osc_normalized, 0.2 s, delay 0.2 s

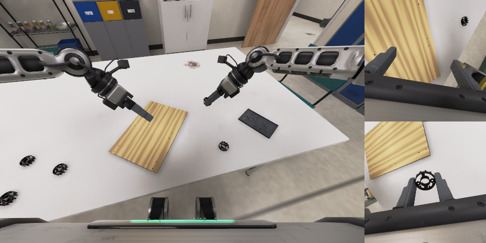R 494 -111 105, 0 60 -80, 87 -40 -30, 37. L 403 138 135, -1 -57 -82, -73 -56 39, 110. Base. Head 0 52. Camera 115 0 450, 62 0 -79, 0 -100 0

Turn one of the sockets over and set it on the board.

[-0.148, 0.180, 0.107, 0.398, 0.177, -0.094, 0.51, 0.002, -0.068, 0.037, -0.243, 0.354, 0.307, -1.00, 0.000, 0.000, 0.000, 0.000, 0.000]
